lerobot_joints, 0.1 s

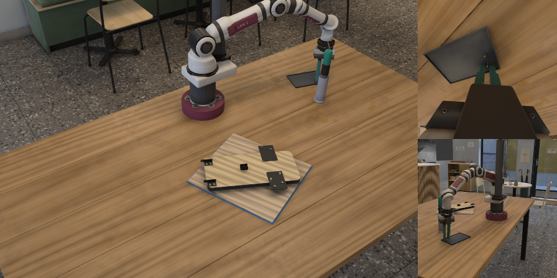R joints -79 67 54 -26 73 -75, 125 516 18, 8 -7 -99, 68 73 1, 11. Camera 1183 -754 1045, -63 42 -65, 55 83 0
{"j1.pos": -78.9, "j2.pos": 67.0, "j3.pos": 54.3, "j4.pos": -26.5, "j5.pos": 72.7, "j6.pos": -75.0, "grip.pos": 13}

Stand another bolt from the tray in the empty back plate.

{"j1.pos": -79.0, "j2.pos": 67.4, "j3.pos": 54.2, "j4.pos": -26.4, "j5.pos": 72.2, "j6.pos": -74.8, "grip.pos": 14}
